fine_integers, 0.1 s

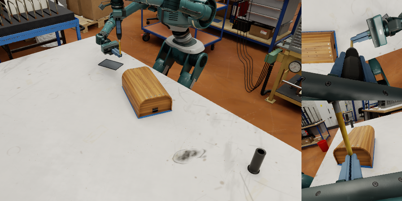R 449 -63 910, 1 99 -16, 100 -1 0, 2. L 449 -53 1070, 0 0 -100, -60 -80 0, 31. Base. Camera 1225 1058 1586, -54 -59 -60, -74 67 1
44880,-6257,91035,-13424,-13187,-11340,184,44904,-5278,106962,29806,-9907,-5,3085,0,0,0

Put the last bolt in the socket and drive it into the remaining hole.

44852,-6216,91110,-13390,-13183,-11346,330,44920,-5324,106976,29796,-9870,80,0,1,20,1
